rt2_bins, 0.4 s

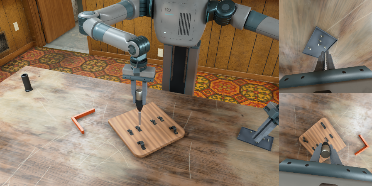R 652 -42 202, 0 0 -100, 9 -100 0, 31. L 543 485 36, 23 -42 -88, 87 49 -1, 7. Base. Camera 1486 259 857, -77 -28 -57, -33 94 -1

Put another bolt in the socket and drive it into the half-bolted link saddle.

0 128 128 128 128 128 128 211 128 129 128 127 129 128 238 128 128 128
